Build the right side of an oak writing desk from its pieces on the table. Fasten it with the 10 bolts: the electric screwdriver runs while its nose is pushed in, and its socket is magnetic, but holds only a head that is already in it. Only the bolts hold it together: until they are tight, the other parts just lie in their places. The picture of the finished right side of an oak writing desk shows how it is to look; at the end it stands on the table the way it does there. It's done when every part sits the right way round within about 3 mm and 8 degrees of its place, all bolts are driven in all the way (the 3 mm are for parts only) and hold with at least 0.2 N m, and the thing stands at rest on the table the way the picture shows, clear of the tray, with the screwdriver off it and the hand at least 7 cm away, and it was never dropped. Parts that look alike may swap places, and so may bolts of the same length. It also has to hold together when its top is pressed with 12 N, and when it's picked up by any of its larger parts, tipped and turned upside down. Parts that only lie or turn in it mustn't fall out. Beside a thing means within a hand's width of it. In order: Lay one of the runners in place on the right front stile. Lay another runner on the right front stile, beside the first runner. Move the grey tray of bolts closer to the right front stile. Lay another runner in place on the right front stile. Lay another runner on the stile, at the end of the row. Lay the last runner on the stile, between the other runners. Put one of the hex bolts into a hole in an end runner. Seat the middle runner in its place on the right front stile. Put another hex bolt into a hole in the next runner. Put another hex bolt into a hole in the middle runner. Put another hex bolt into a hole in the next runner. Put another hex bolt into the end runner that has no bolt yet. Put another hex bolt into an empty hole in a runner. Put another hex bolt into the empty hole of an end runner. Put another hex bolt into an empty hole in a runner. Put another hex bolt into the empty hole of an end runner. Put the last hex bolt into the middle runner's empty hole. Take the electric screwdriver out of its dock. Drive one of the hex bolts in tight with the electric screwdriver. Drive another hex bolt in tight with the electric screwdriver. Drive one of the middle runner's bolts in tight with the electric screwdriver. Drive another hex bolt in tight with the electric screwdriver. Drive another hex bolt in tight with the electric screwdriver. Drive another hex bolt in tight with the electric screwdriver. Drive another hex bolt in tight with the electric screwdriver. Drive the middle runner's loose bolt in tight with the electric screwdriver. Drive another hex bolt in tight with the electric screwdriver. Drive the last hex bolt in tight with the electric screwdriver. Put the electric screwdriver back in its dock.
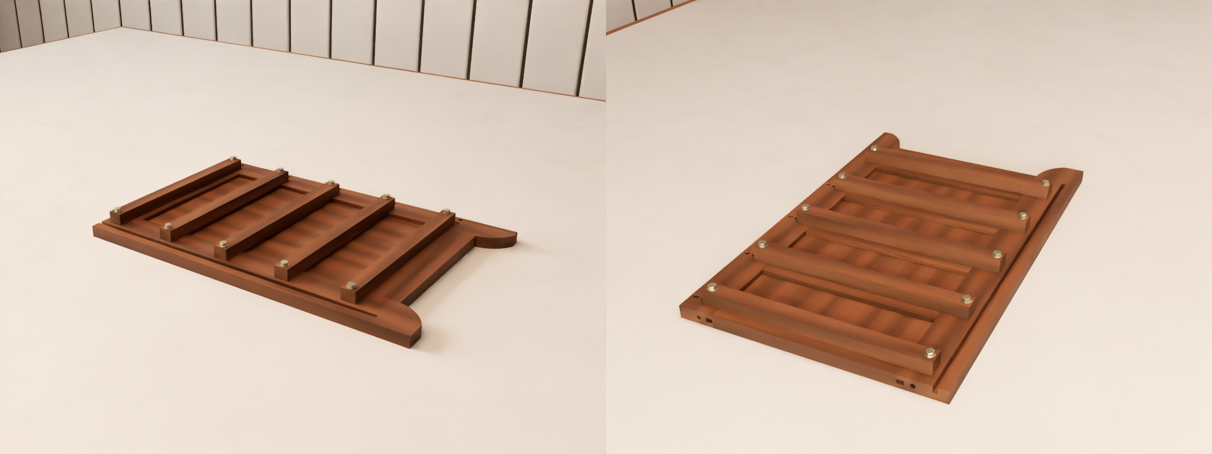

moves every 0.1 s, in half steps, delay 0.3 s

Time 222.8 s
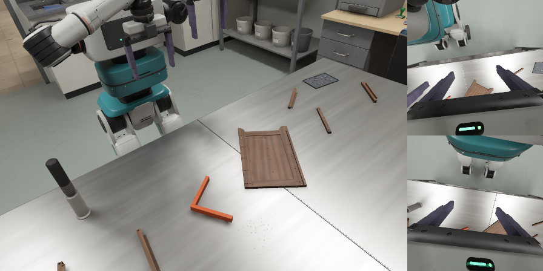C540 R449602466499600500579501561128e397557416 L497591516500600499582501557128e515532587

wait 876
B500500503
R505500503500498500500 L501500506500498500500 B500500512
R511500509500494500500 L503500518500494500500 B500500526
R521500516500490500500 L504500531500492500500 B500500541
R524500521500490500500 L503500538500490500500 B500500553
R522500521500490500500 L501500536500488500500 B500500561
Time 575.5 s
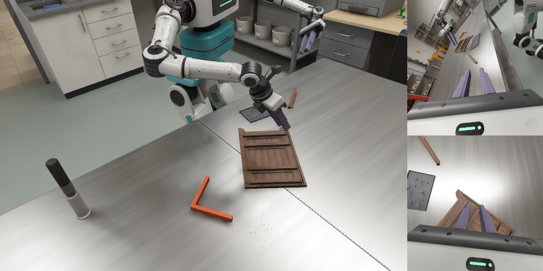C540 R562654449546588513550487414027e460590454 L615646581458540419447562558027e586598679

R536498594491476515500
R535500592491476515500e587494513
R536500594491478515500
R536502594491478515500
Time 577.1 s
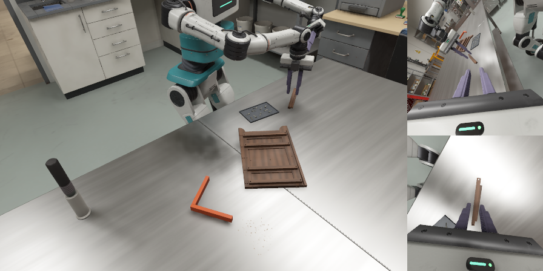C540 R588667519501600501593500462027e522593483 L615646581458540419447562558027e586599679

R502508499
R500502500
hold
hold
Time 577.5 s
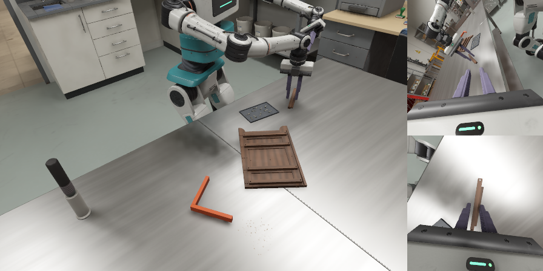C540 R588673519500600501594501465027e523596485 L615646581458540418447562558027e586599679

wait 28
R500500500500500500473
hold
hold
hold
hold
hold
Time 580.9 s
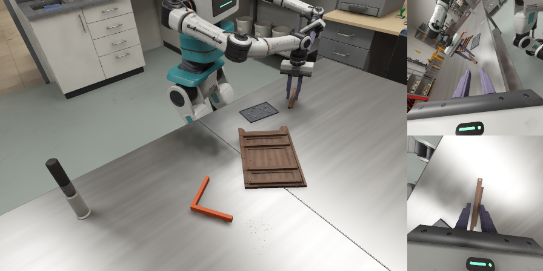C540 R588673519500600501594501465027e523596485 L615646581458540418447562558027e586599679

hold
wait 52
R500484500500502500500
R499460498500506500500
R495442484500512500500
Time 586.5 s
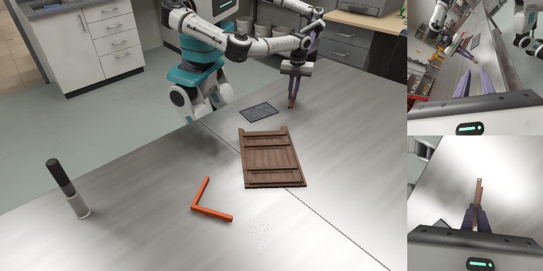C540 R588673519500600501594501465011e523596485 L615646581458540418447562558027e586599679

R487434464500522500500
R477442442501528502500
R465456423501528502500
R460470414501528502500
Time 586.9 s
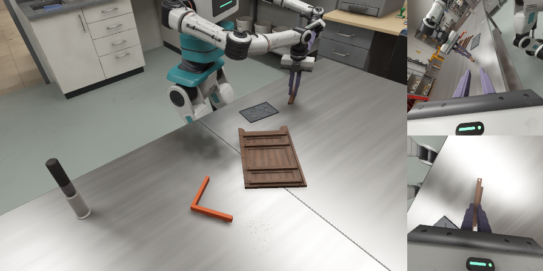C540 R588666518500600501592500460011e522592482 L615646582458540418447562558027e586599679

R458482411498530501500
R456490412498530501500
R456496412500530500500
R458500411501528502500
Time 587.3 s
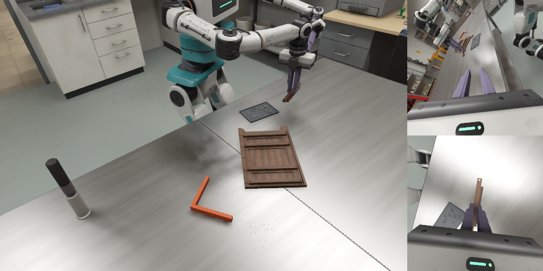C540 R581655502501600502581501441011e512587471 L615646581458540418447562558027e586599679

R461502409501528502500
R459500410498530501500
R457498409498530501500
R455498411500528500500
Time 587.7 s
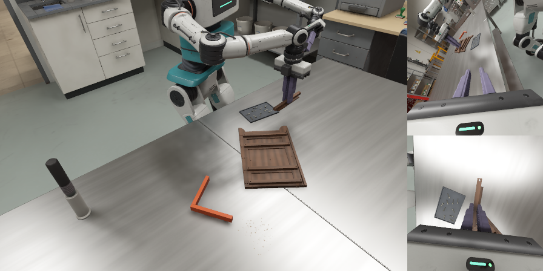C540 R570654480500600502563501423011e496586461 L615646581458540418447562558027e586599679

R456500412500528500500
R458502411498530501500
R458504408498530501500
R459508410500528500500
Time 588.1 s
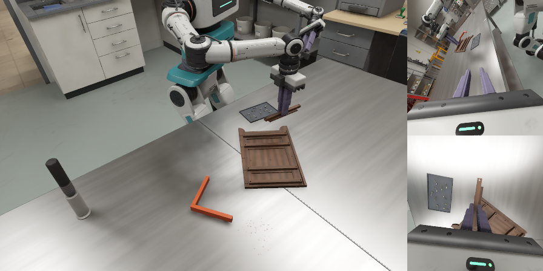C540 R562654462501600502547501412011e487585457 L615646581458540418447562558027e586599679

R461514416500526500500
R466518425498526501500
R469522432497524500500
R475530446497520500500
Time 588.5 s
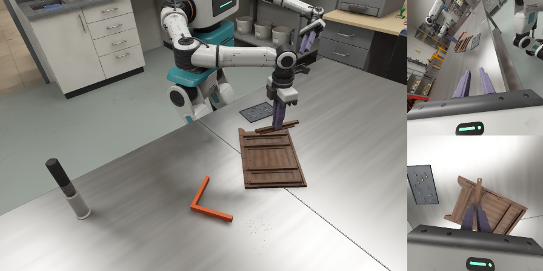C540 R552655440501600502523502403011e478585455 L615646581458540418447562558027e586599679

R482538461500516500500
R493540478500512500500
R498538491498508501500
R499530498497504500500
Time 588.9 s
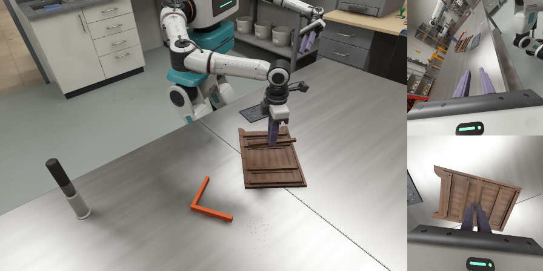C540 R545661426501600501506501400011e477588455 L615646581458540418447562558027e586599679

R500520500
R500512500
hold
hold
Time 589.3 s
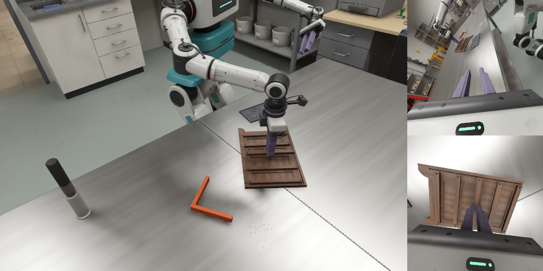C540 R545668424500600501501501400011e478590456 L615646581458540418447562558027e586599679

hold
hold
hold
hold
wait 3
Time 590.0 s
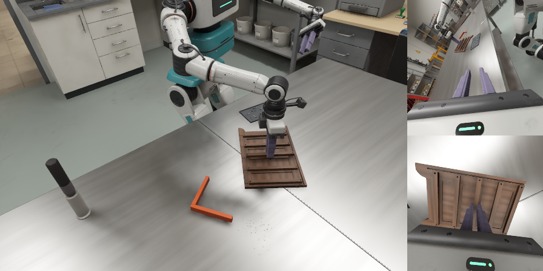C540 R545670424501600501501501400011e478591456 L615646581458540418447562558027e586599679

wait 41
R497502500502502503500
R496504501502502506500
R497506500
hold
R502502499
R503502500
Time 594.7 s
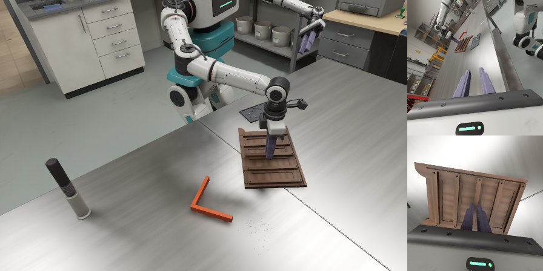C540 R544670424498600502500502400011e480591456 L615646581458540418447562558027e586599679

R503502500
R503502500
R503504500500500497500
R503504500501500494500
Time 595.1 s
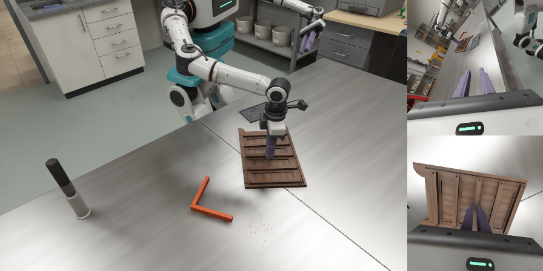C540 R545671424498600502500502400011e480591456 L615646581458540418447562558027e586599679

R502504499
R500504500
hold
R500504503
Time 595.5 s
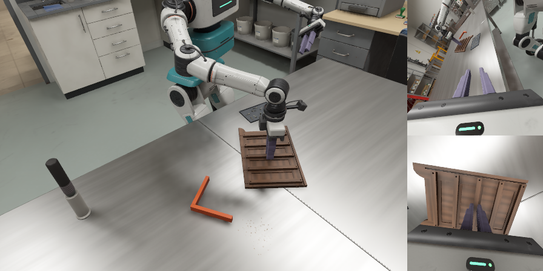C540 R545672424500600502500502400011e479591456 L615646581458540418447562558027e586599679

R500506500
hold
R500504500
R500502500
